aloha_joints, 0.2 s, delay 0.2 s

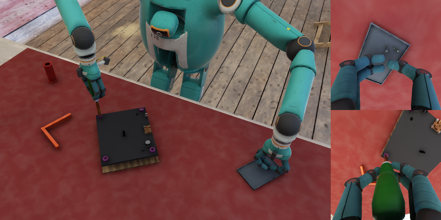R joints 113 45 -106 84 111 -67 -16, 523 -108 183, 2 0 -100, 33 95 0, 19, tips 0 -18 145, 12 19 146, -12 16 146. L joints 43 77 -46 68 -93 72 79, 440 567 26, 0 0 -100, 17 99 0, 4, tips 0 11 129, 12 -10 131, -12 -10 130. Torso joints 475. Base. Camera 1147 494 918, -64 -31 -70, -44 90 1
[0.748, 1.337, -0.812, 1.189, -1.629, 1.261, 1.385, 0.03, 0.000, 0.011, 0.129, 0.012, -0.010, 0.131, -0.012, -0.010, 0.130, 1.969, 0.777, -1.849, 1.472, 1.943, -1.167, -0.276, 0.15, 0.000, -0.018, 0.145, 0.012, 0.019, 0.146, -0.012, 0.016, 0.146, 0.475, 0.000, 0.000, 0.000]

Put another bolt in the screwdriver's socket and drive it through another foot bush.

[0.748, 1.338, -0.811, 1.189, -1.629, 1.261, 1.385, 0.04, 0.000, 0.012, 0.129, 0.012, -0.011, 0.131, -0.012, -0.010, 0.131, 1.962, 0.770, -1.849, 1.466, 1.938, -1.162, -0.274, 0.03, 0.000, 0.004, 0.135, 0.012, -0.002, 0.137, -0.012, 0.000, 0.139, 0.475, 0.000, 0.000, 0.000]
